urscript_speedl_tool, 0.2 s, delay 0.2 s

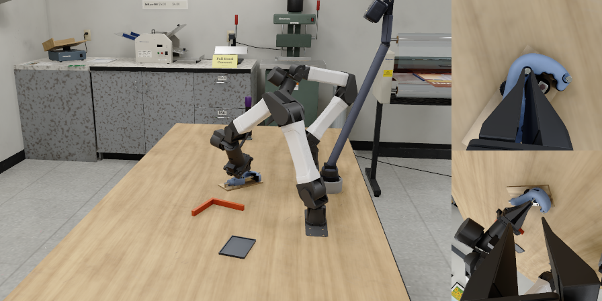R 162 483 1966, -46 79 -41, 76 59 28, 33. L 89 635 1805, 24 83 51, 83 10 -55, 6. Camera 693, 0 30 95, 100 0 0

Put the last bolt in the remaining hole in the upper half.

speedl(in_tool([0.000, 0.000, 0.000, 0.00, 0.00, 0.00]), a=5) # right
rq_move(141) # right
speedl(in_tool([0.000, 0.000, 0.000, -0.01, 0.01, -0.01]), a=5) # left
rq_move(183) # left
